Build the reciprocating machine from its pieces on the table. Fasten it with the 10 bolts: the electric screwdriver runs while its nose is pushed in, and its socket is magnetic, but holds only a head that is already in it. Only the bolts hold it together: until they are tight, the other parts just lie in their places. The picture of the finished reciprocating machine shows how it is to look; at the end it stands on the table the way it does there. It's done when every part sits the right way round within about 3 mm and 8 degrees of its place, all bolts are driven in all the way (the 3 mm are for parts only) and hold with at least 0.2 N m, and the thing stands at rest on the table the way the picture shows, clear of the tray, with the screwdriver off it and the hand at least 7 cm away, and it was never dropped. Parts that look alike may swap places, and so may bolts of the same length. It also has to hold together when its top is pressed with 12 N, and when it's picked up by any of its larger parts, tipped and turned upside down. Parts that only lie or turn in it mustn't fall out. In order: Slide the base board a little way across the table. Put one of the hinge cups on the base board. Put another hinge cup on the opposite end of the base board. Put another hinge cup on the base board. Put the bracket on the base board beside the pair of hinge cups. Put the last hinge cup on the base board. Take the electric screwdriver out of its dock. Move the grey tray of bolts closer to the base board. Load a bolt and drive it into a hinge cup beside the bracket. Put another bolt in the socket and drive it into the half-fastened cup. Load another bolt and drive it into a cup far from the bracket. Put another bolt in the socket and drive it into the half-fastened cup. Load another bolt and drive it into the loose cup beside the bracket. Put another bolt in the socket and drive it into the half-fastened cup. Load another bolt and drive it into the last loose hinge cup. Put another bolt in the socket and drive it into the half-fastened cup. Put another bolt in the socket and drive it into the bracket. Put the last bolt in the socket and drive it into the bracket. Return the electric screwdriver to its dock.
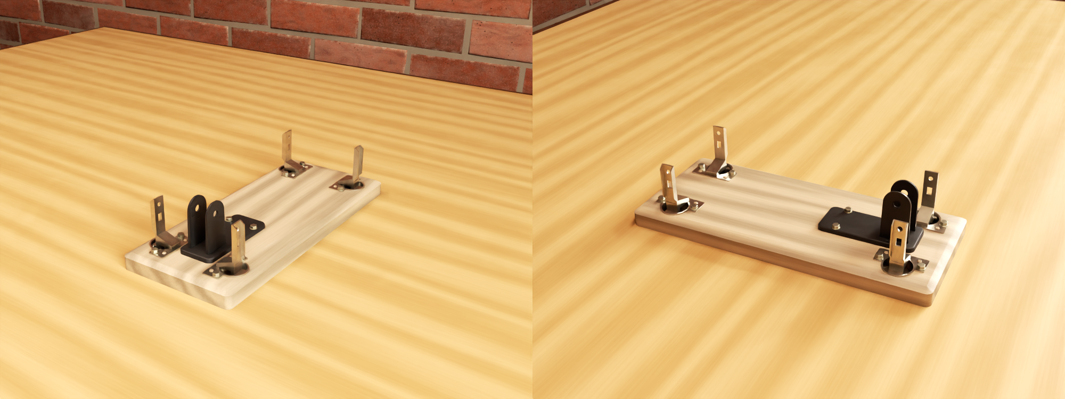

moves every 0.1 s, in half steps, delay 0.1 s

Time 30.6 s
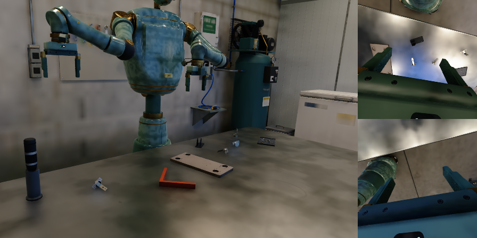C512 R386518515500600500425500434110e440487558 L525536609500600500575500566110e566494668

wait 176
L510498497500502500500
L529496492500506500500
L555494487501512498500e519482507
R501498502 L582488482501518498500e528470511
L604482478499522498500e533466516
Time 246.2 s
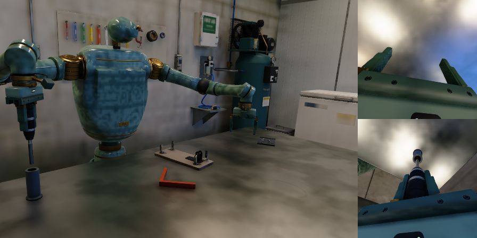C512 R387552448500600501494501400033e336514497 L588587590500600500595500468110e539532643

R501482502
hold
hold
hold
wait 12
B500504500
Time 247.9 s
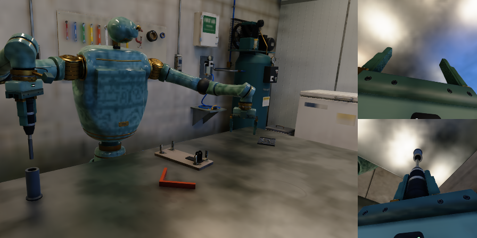C512 R387550448500600501494501400033e337513496 L588587590500600500595500468110e539532643

B500514500
B500525500
B500535500
R503494503 B500543500
B500550500
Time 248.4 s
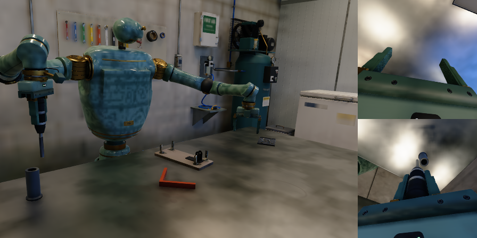C512 R395550455500600501494501400033e344513503 L595587596500600500595500468110e547532650

B500555500
B500557500
B500556501
B500554501
B500549500
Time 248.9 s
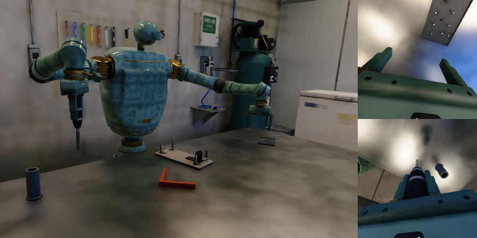C512 R418549474500600500494500400033e367513522 L618587616500600500595500468110e569532670

B500542500
B500533500
L498498499 B500522500
R495500497499500498500 B500512500
hold
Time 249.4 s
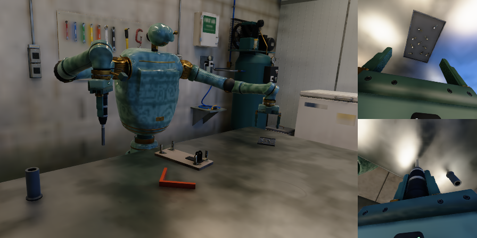C512 R433549488499600500494500400033e382513536 L633587630500600500595500468110e585532683

hold
hold
hold
hold
hold
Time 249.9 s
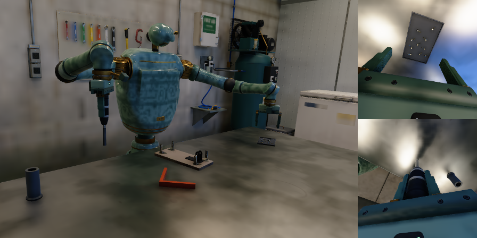C512 R434549488500600500494500400033e383513537 L634587630500600500595500468110e585532684

hold
hold
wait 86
L500500500
L501510502
L503522503500502500500
